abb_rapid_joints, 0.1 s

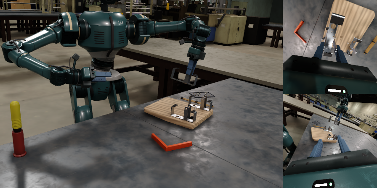R joints 59 61 -74 94 -17 61 -133, 443 -145 1022, -5 99 -11, 81 11 57, 49. L joints 108 57 -107 92 -69 82 -116, 486 287 1024, -2 -22 -97, -53 83 -18, 36. Torso joints 407. Base. Camera 1533 -563 1353, -83 46 -33, 47 88 5
T_ROB_R: MoveAbsJ [59.1,61.3,-73.7,94.1,-16.6,60.7,-132.9], vmax, fine, tool0;
T_ROB_R: g_MoveTo 48.6;
T_ROB_L: MoveAbsJ [107.9,57.4,-106.7,91.7,-69.0,82.1,-116.0], vmax, fine, tool0;
T_ROB_L: g_MoveTo 36.0;
Set_torso [407.3];
Set_base [0.0,0.0,0.0];

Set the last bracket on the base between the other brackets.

T_ROB_R: MoveAbsJ [59.0,61.3,-73.7,94.1,-16.5,60.8,-133.1], vmax, fine, tool0;
T_ROB_L: MoveAbsJ [104.7,57.2,-108.7,91.5,-74.7,79.8,-118.5], vmax, fine, tool0;
T_ROB_L: g_MoveTo 26.1;
